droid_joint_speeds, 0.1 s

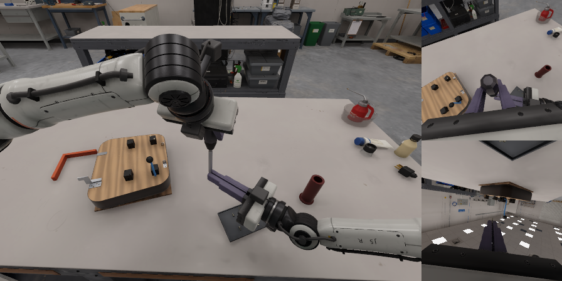R joints 61 44 -109 103 -91 -34 -27, 495 7 156, 57 82 0, -82 57 0, 3. L joints 90 23 -76 113 60 -92 70, 512 10 303, 58 -16 -80, -27 -96 -1, 31. Torso joints 371. Base. Camera 154 3 589, 76 2 -66, 3 -100 0

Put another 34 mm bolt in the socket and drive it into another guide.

[0.00, 0.00, 0.00, 0.00, -0.01, 0.00, 0.01, 0.96, 0.07, -0.36, -0.09, -0.21, -0.12, -0.49, 0.69, 0.83, 0.000, 0.000, 0.000, 0.00]
